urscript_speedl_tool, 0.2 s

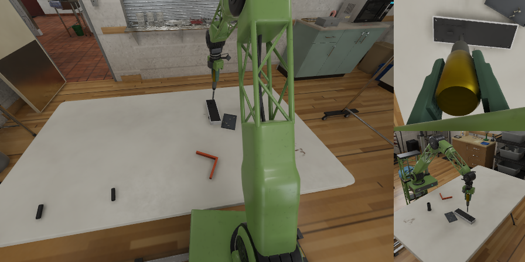R 120 493 899, 9 99 5, 43 0 -90, 34. Base. Head 2 48. Camera 747, 0 74 67, 100 0 0

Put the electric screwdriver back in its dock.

speedl(in_tool([0.000, 0.000, 0.000, 0.00, 0.00, 0.00]), a=5)
rq_move(255)
set_base([0.000, 0.000, 0.00])
set_head([0.00, 0.00])
